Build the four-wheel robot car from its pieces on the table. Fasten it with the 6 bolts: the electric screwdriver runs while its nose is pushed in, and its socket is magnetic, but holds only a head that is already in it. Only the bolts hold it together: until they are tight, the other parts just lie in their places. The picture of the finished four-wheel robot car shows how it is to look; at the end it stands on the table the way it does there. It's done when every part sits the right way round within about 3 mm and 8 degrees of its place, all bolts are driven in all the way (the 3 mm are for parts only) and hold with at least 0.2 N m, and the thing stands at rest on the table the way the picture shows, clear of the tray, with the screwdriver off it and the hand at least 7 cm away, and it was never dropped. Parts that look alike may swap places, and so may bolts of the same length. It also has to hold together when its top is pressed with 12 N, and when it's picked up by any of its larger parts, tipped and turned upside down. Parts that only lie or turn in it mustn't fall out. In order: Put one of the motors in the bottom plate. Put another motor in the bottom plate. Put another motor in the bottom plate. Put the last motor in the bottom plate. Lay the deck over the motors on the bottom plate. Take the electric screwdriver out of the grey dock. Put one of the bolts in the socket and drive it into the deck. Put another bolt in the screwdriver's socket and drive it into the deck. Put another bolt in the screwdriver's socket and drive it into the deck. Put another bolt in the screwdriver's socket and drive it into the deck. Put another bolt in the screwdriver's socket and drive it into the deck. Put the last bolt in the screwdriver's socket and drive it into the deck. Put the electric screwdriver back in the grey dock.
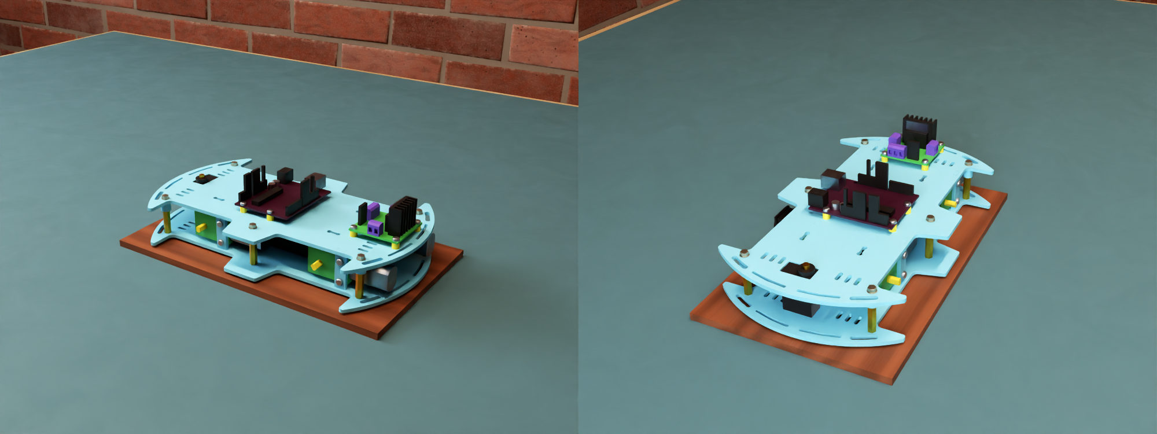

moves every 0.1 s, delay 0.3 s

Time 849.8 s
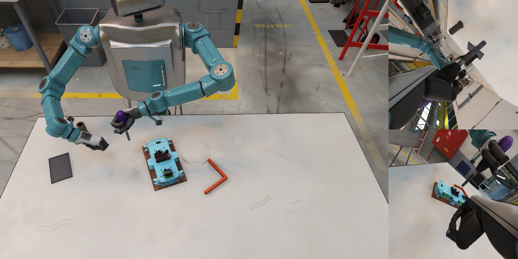C550 R390758437516599500598484492000t518541605i519553607m506545563e327718498 L416715428454516413587487452000t536438603i520465571m506466570e526679473

R508497504490493494500
R508498504490493495500 Lm499491487
R508498503490494495500
R508498503490494495500
R509498504489494496500
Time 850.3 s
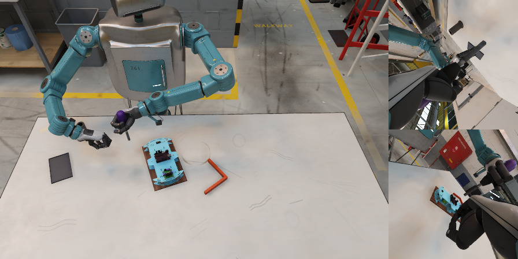C550 R395756439528595486596473509000t518541605i519553607m506545563e327721502 L416715428454516413587486452000t536438603i520465571m506466570e526679473

R509498504488495496500
R509499505488496497500 Li501488484
R507499504491497498500
hold
hold
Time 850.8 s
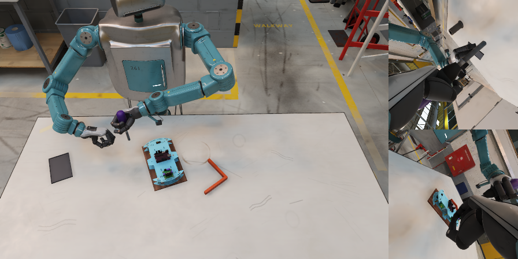C550 R400755440537588471592469524000t518541605i519553607m506545563e327724506 L416715428454516413587486452000t536438603i520465571m505466570e526679473

hold
Lm501491487
R501500501499500499500 Li502488484
R503499502494499498500 L499499501
R506499503490498498500 L498499501500500499500
R508498504488498498500
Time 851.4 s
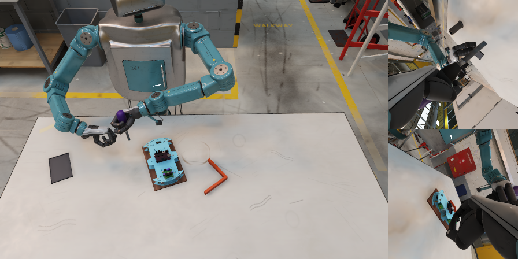C550 R401755441539586467591469528000t518541605i519553607m506545563e327725508 L416715428454516413587486452000t536438603i519465571m505466570e526679473

R509498504487498498500e498502510 Li503488484
R509498504487499499500
R509499504487499499500
R509499504487499499500
R508499504487499498500
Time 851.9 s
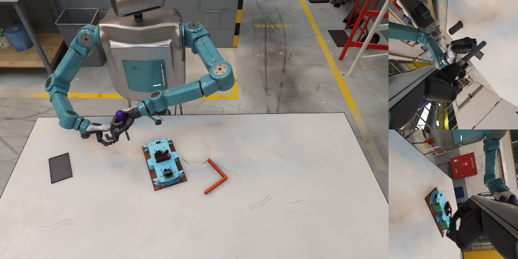C550 R404754442543578454589471535000t518541605i519553607m506545563e326726512 L416714428454516413587486452000t536438603i519465571m506466570e525678472

R509499503487499498500
R510499504487499499500 Lm499490487
R509499504487499499500
R509499504487499499500 Li502488484
R509499504487499499500
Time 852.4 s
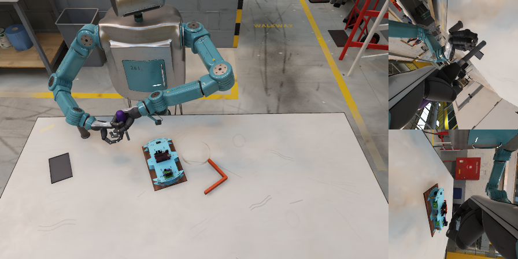C550 R409753443546563438588478543000t518541605i519553607m506545563e326729518 L416714428454516413587486452000t536438603i520465571m506466570e525679472

R509499504487499499500
R509499504487499498500
R509499503487499498500
R509500502487499499500
R510499501487500499500
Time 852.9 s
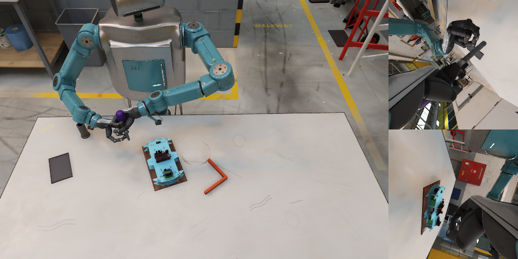C550 R414752445549546426586487549000t518541605i519553607m506545563e329733524 L416714428454516413587486452000t536438603i520465571m505466570e525678472

R511499499487500499500 Lm500491487
R513498496488499499500
R514498489492499499500
R513497485
R508498490499500500500
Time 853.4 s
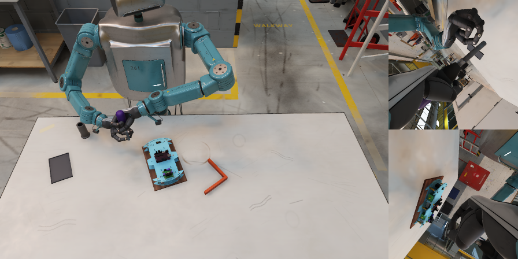C550 R419750445550525417586497551000t518541605i519553607m506545563e333738529 L416714428454516413587486452000t536438603i520465571m505466570e525678472

hold
hold
Lm501490487
hold
hold
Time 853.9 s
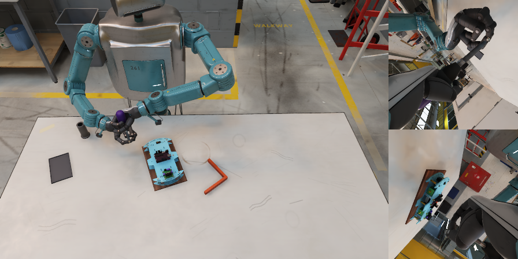C550 R424749440551519416585500552000t518541605i519553607m506545563e339740525 L416714428454516413587486452000t536438603i520465571m505466570e525678472

hold
hold
Li501488485
Lm500491487
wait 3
Lm500491487
hold
Li502489484
hold
R500500500500502500500 L501499500501498500500
R500501500501507501500 L502499499501493500500
R500500500502511502500 L503499499500489500500
R501499501502512501500 L504500499500488499500
R502499501501511501500 L505500499501489499500i502489484
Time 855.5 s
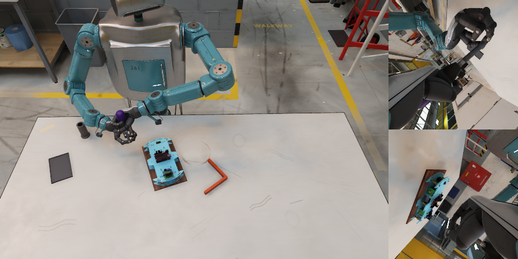C550 R424749440549519415587500550000t518541605i519553607m506545563e339740525 L416714428456516412588486454000t536437603i519465571m506466570e525678472

R502500501501509501500 L504500499501490500500
R501499500501507501500 L503499499500492500500
R500500500501505500500 L501499500501495500500
R500500500500503500500 L501499500501497500500
Li503489484
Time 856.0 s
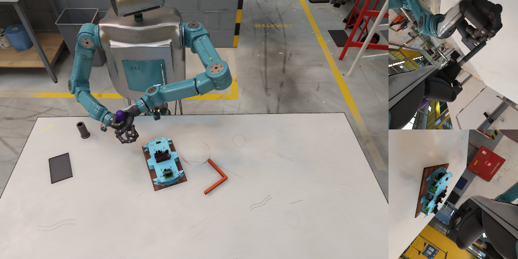C550 R424749440533522408594501534000t518541605i519553607m506545563e342743531 L419714427473516405595486471000t536437603i519465571m506466570e522676471

Lm499491487
hold
hold
hold
hold
Li502489484
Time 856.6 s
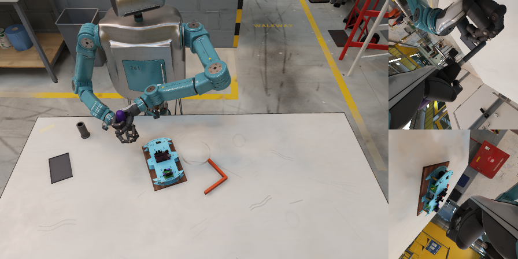C550 R424749440529523407595501530000t518541605i519553607m506545563e345744533 L419714427478516404596486476000t536438603i520465571m506466570e521676470

Lm500491487
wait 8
Lm501491487
hold
hold
hold
Li501489484
hold
Lm500491487
hold
hold
R500498500 Li502489484
R500496501499499499500 Lm499491487
R499494501
R499494500499499499500
R500495500
hold
R500498500
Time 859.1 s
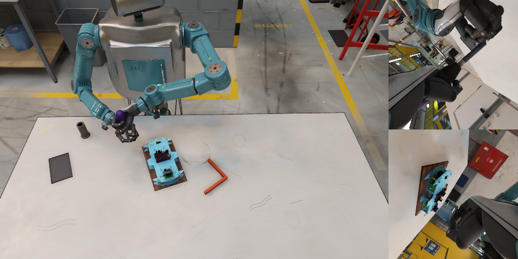C550 R424748440530522407595500530000t518541605i519553607m506545563e344744533 L419714427478516404596486476000t536437603i519465571m505466570e521676470

R500498500500499500500 Lm500491487
R500499500500497500500
R499500500500495500500
R499500500500495500500
R501500499 Lm501491487
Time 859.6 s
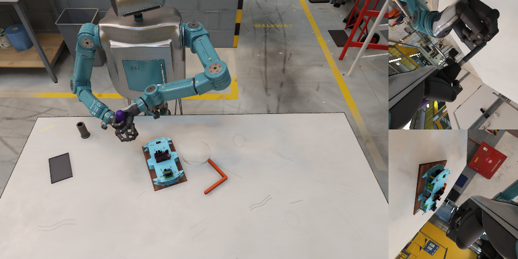C550 R424746440531521407595500531000t518541605i519553607m506545563e343744532 L419714427478516404596486476000t536437603i519465571m505466570e521676470

R503500501500503500500
R502500502500507500500
R501500501500509500500t501504498
R499500500500509500500
R499500499
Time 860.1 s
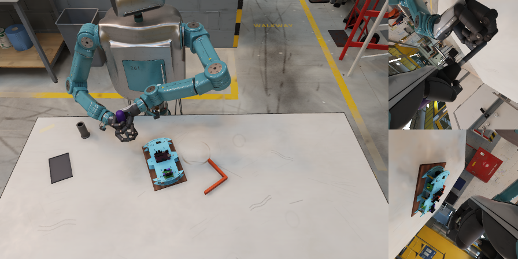C550 R424746440534521408594500535000t518541605i519553607m506545563e341742530 L419714427478516404596486476000t536437603i519465571m506466570e521676470

R499499499500499500500
R500499499500493500500
R500500500500491500500 Li503489484m500491487
R500499501500496500500
R499499501500501500500
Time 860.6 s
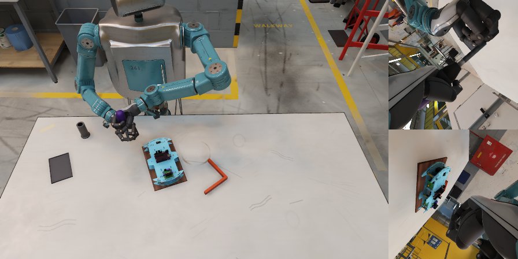C550 R424746440526521406597500526000t518541605i519553607m506545563e347745535 L419714427478516404596486476000t536437603i519465571m506466570e521676470

hold
hold
R500500499 Lm499491487
R500501500 Li502489483
R500501500500501500500
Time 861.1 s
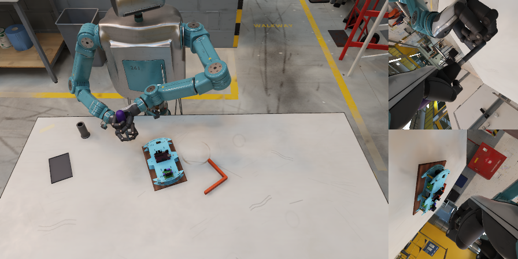C550 R424746441531521407595500532000t518541605i519553607m506545563e342743531 L419714427478516404596486475000t536438603i520465571m506466570e521676470

hold
R500501500
hold
hold
Li502489484
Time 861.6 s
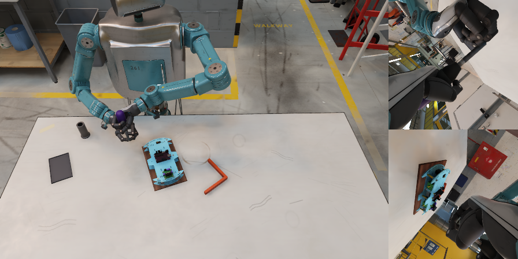C550 R424746440530521407595500531000t518541605i519553607m506545563e343743532 L419714427478516404596486476000t536438603i520465571m505466570e521676470

hold
hold
hold
Lm500491487
hold
hold
Li501489484
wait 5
Li502489484
hold
Lm501491487
hold
hold
hold
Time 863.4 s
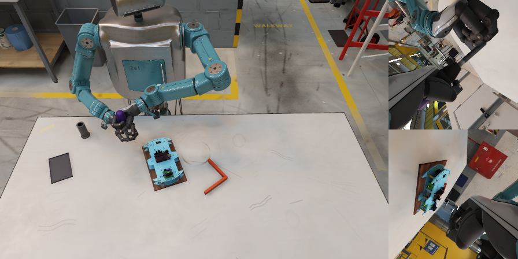C550 R424746440530521407595500531000t518541605i519553607m506545563e343743532 L419714427478516404596486476000t536438603i519465571m505466570e521676470

hold
hold
Lm500491487
hold
hold
hold
Li502489484
Lm499491487
hold
hold
hold
hold
hold
hold
hold
Lm500491487
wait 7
Lm501491487
hold
hold
hold
hold
R500501500t500502499i500498499
Rt500501500i500499500 Lm500491487
Rt500499500i500501500
Rt500498500i500502500 Li503489484
Rt500497500i500503500
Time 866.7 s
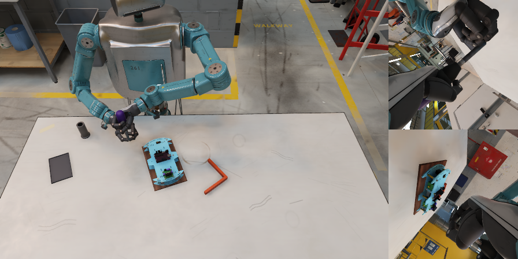C550 R424746440530521407595500531000t518541605i519553607m506545563e343743532 L419714427478515404596486476000t536438603i520465571m506466570e521676470

Rt500496500i499504500m500500502 Lm499491487
Rt500496500i499504500m500499506
Rt500497501m500498507
Rm500498505
Rm500499504 Li502488484
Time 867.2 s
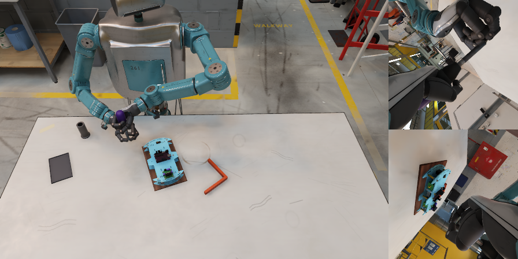C550 R424746440530521407595500531000t518538606i519556607m506545563e342743532 L419714427478516404596486476000t536438603i520465571m506466570e521676470

R500500502t500498500i500502500
R499500504m500500502
R497500508m500501502
R495500513
R492500510502502498500 L503502498
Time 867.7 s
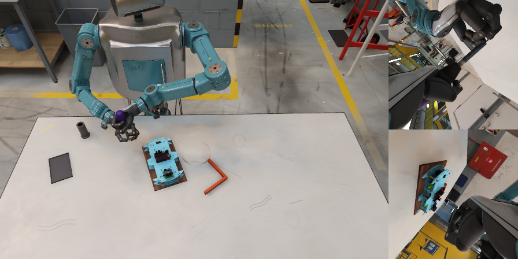C550 R424746441530521407595500531002t518534606i518560607m506542572e342743532 L419714427478516404596486476000t536438603i520465571m505466570e521676470

R487498499506506496500m500501501 L511508495m500491487
R483497488509510494500 L521514490i502488484e517510506
R480496483511512494500 L530520487
R479495483512513493500m500500501 L534524486
R479494484512513493500 L534525485500499500500e525520516
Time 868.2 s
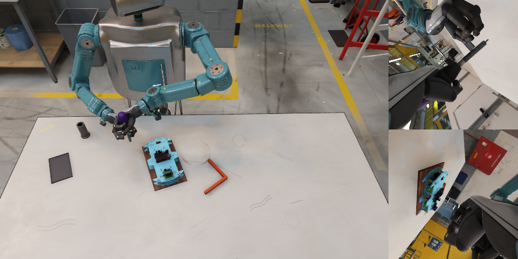C550 R420746444527524407596496527004t518533606i518561607m506543573e341742537 L421716426478516404596486476000t536438603i520465571m505466570e522677471

R478495485511513493500 L532526485
R478494487511513493500 L527525487
R478494488512513493500 L520524490
R477492489512513493500 L510521495m501491487
R476492490512514493500e519505491 L503516499
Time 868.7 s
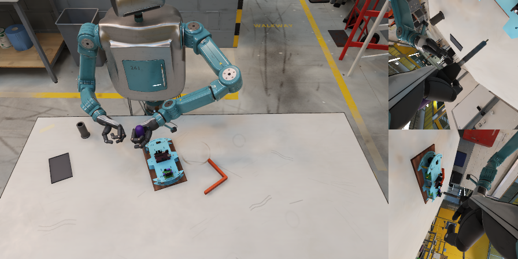C550 R407744434509543410598480500004t518533606i518561607m506543574e349746538 L439730418479516404596486476000t536438603i520465571m505466570e535688479

R476493493512514493500
R477493495512513493500
R478493495511513493500e500499487
R478493496511513493500 L499500500i501488484
R476492497511513493500
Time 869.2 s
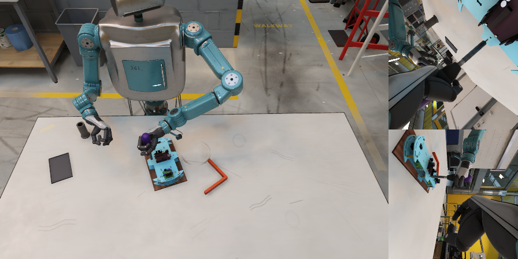C550 R396741430496560420592471474004t518533606i518561607m506543574e358749534 L443738416479516404596486476000t536438603i520465571m506466570e538697483

R477492498512513493500 Lm500491487
R477493498512513493500
R476492499512513493500
R476492499512513493500
R477492500512512493500
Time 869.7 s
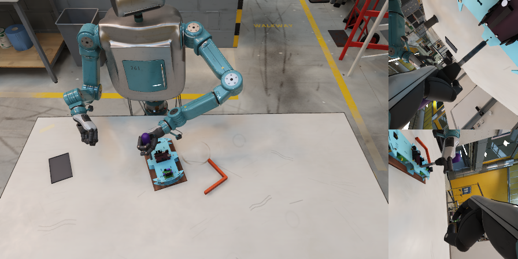C550 R382738428488578439577469445004t518533606i518561607m506543574e359748527 L443738416479515404596486477000t536438603i519465571m506466570e538697483

R477492502512512493500 Li502488484
R476492504512513493500 Lm500491487
R476492507512513494500
R476492509512513494500
R476492510512513493500
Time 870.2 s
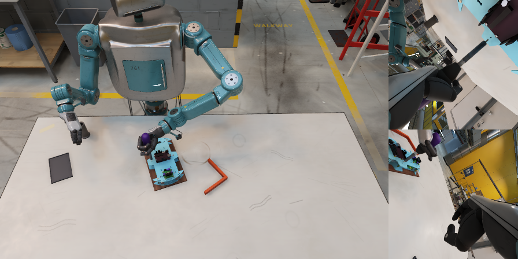C550 R371735429487590459560474425004t518533606i518561607m506543574e358746516 L443738416479516404596486477000t536438603i519465571m506466570e538697483

R476492510512513493500
R476492511512513493500e483489488
R476492512511512493500e475487493 Li503488485
R476493512511512493500e473487496
R481494510509510495500e478489498
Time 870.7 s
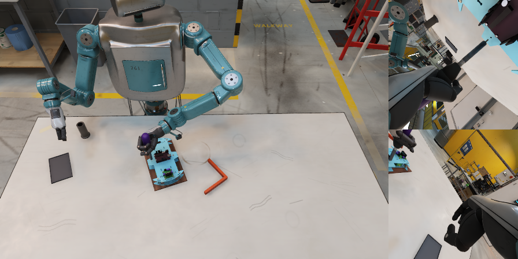C550 R358731434492598482538487408004t518533606i518561607m506543574e354741508 L443738416479516404596486477000t536438603i519465571m506466570e538697483

hold
R498499501
hold
R500500500500500500500 Lm499491487
hold
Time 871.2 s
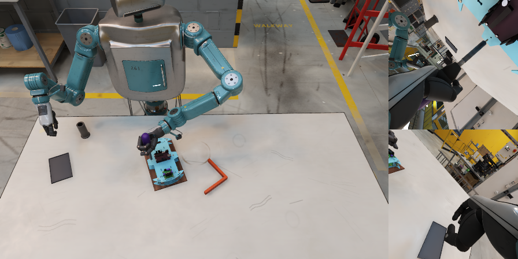C550 R348728439500600499520500402004t518533606i518561607m506543574e344736506 L443738416479516404596486476000t536438603i520465572m506466570e538697483

Li502489484
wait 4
Lm500491487
hold
hold
Li501489484
hold
hold
Lm501491487
hold
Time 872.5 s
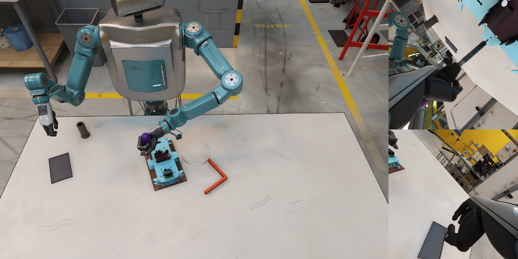C550 R348728439500600500520500402004t518533606i518561607m506543574e344736506 L443738416479516404596486477000t536438603i519465571m505466570e538697483

hold
Li502489484
hold
hold
hold
hold
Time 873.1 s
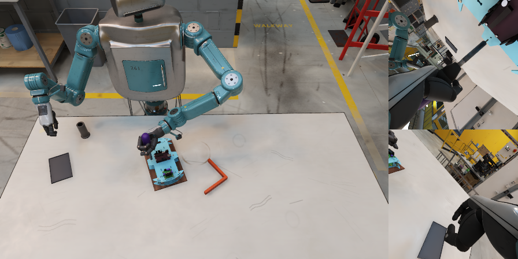C550 R348728439500600500520500402004t518533606i518561607m506543574e344736506 L443738416479516404596486477000t536437603i519465571m506466570e538697483

hold
hold
Lm500491487
hold
hold
Li502489484
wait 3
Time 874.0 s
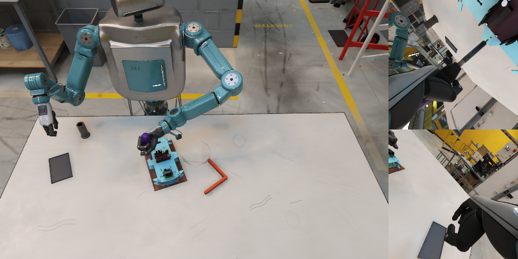C550 R348728439500600500520500402004t518533606i518561607m506543574e344736506 L443738416479516404596486477000t536437603i519465571m506466570e538697483

hold
hold
hold
Lm499491487
hold
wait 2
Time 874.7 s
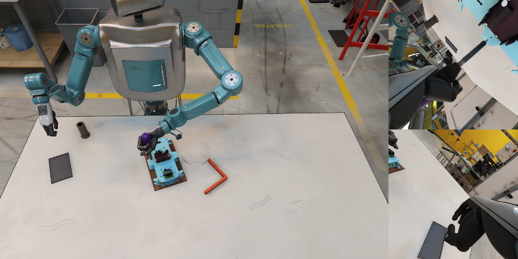C550 R348728439500600500520500402004t518533606i518561607m506543574e344736506 L443738416479516404596486477000t536438603i520465571m506466570e538697483

hold
Lm500491487
hold
hold
hold
Lm501491487
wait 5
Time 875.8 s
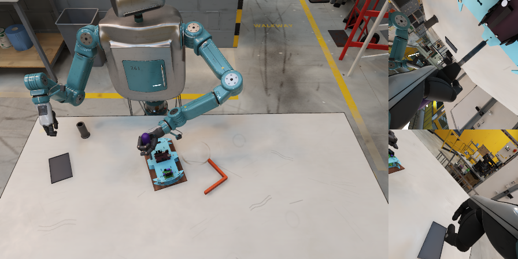C550 R348728439500600500520500402004t518533606i518561607m506543574e344736506 L443738416479516404596486477000t536438603i520465571m506466570e538697483

hold
hold
hold
Lm500491487
hold
Li503489484
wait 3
L501502500500500500500
L501504501499500501500i502489483m499491487
L501504501
L500503500
